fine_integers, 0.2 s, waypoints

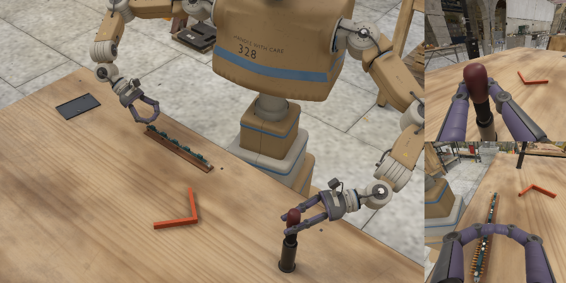R 329 -299 110, 12 85 -51, 99 -14 0, 0, tips 0 -7 129, 0 4 130. L 582 263 191, 57 -81 -14, -82 -57 -1, 27, tips 0 -11 149, 0 -54 155. Base. Camera 1389 473 1178, -66 -34 -67, -45 89 -1
32877,-29852,11033,-17138,-14951,-9833,0,0,-729,12949,0,409,13028,58243,26305,19114,17742,-9368,15505,2662,0,-1116,14904,0,-5438,15502,0,0,0

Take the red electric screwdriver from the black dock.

32904,-29824,11033,-17147,-14944,-9834,0,0,-517,12814,0,20,12831,58404,26584,19555,17763,-9469,15582,1154,0,-5716,11004,0,2162,14402,2,11,1
